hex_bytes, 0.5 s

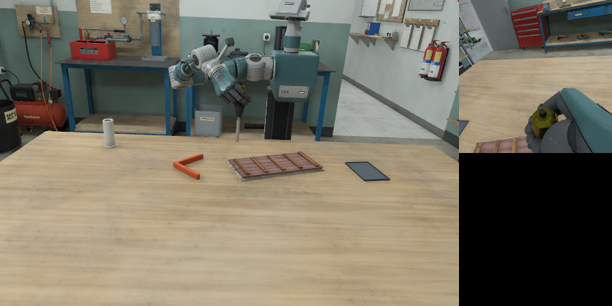R 72 284 1153, 73 68 2, 0 3 -100, 0, tips 15 40 121, 22 49 123, 6 50 123, -10 44 55, -22 42 51. Base. Camera 527, 2 38 92, 100 -4 0

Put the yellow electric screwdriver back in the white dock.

800800800800800800FFF80080080080A816810800800800800800800800800800800800800
